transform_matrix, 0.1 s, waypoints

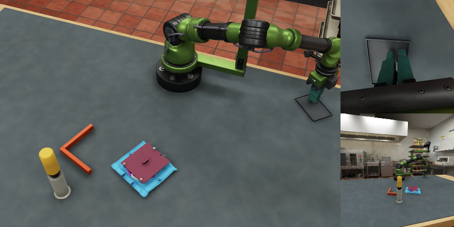R -50 486 21, 0 1 -100, -83 55 0, 9. Camera 990 333 993, -61 -23 -76, -35 94 0
matrix: -0.555 -0.832 0.005 -0.050 -0.832 0.555 0.005 0.486 -0.007 -0.001 -1.000 0.021; gripper: 0.009

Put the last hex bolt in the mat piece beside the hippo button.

matrix: -0.549 -0.836 -0.002 -0.048 -0.836 0.549 -0.006 0.487 0.006 -0.002 -1.000 0.015; gripper: 0.019
